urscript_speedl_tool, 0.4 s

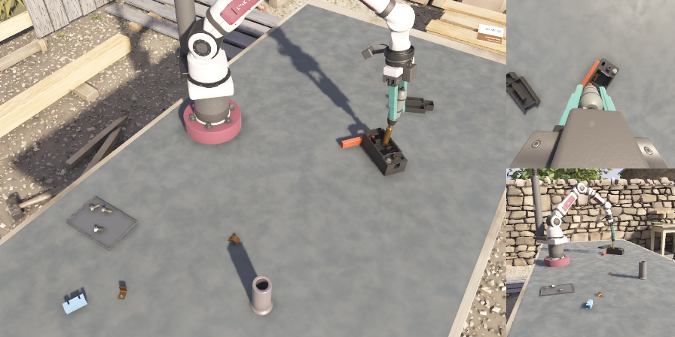R 376 735 893, 16 97 -17, -69 -1 -73, 30. Camera 880, 0 73 68, 100 0 0

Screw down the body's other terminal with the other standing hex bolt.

speedl(in_tool([-0.001, 0.010, -0.004, -0.04, 0.01, -0.01]), a=5)
rq_move(255)
